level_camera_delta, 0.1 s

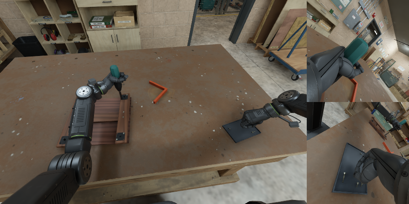R 442 582 343, 0 100 1, -100 0 -1, 0, tips 15 34 90, 16 46 91, 6 37 55, -8 35 49, -18 34 44. L -124 413 524, 99 1 12, 12 8 -99, 0, tips 12 -37 97, 18 -22 94, 6 -33 64, -8 -32 64, -19 -31 62. Base. Camera 598, 0 75 66, 100 0 0

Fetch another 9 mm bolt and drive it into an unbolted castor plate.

R500491501500500500500t500502499i501497498m500500500r500500500l500500500 L500505500500500498500t507483493i504518482m500499495r500498492l501498488 B500500500
